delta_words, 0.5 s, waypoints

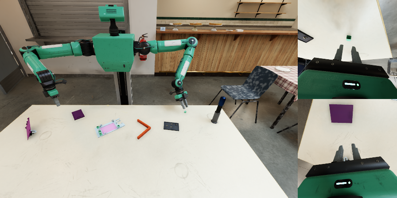R -638 570 769, 0 100 0, 74 0 -67, 28. L 315 690 903, 37 82 -43, 76 0 65, 28. Base. Camera 1510, 1 56 83, 100 -1 0

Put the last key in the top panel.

R right 0 tipaway 0 L left 4 down 46 away 3 ccw 5 B500500500
